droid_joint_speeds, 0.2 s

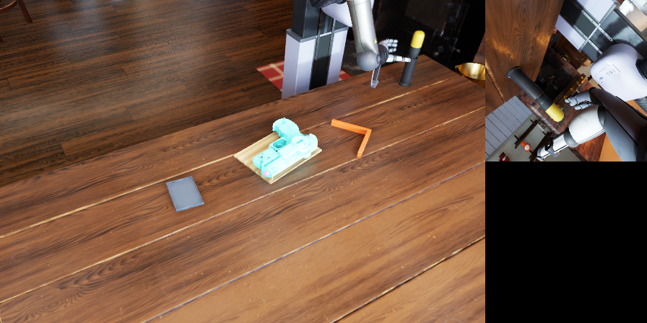R joints 135 20 -1 116 -130 81 -64, 365 -33 175, 30 94 -17, -95 30 -5, 81, tips 13 -10 103, 17 85 105, 3 89 105, -10 90 102. Torso joints 705. Base. Camera 1255 -1183 884, -64 38 -67, 50 86 1

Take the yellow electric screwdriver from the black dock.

[-0.27, -0.19, 0.28, -0.01, -0.18, -0.01, -0.22, 0.00, 0.000, 0.000, 0.000, 0.000, 0.000, 0.000, 0.000, 0.000, 0.000, 0.000, 0.000, 0.000, 0.001, 0.000, 0.000, 0.00]
